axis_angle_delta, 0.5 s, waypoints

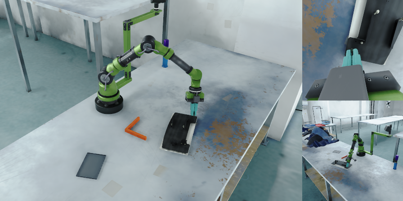R 471 187 51, 16 -22 -96, -74 -67 3, 6. Camera 996 -1009 1005, -47 68 -56, 81 58 3

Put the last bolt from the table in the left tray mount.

position: 1.1 -1.7 -0.4; rotation: 0.28 0.05 -0.96 47.8; gripper: 0.0
